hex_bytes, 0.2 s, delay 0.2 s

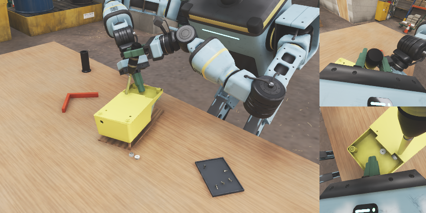R -70 548 1065, 32 83 -46, -81 -1 -58, 0. L -105 386 1023, -95 28 15, 17 5 98, 32. Base. Camera 656, 0 51 86, 100 0 0

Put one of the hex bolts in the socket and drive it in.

8048007FB800800800FFF7F880380A80380280B940800800800
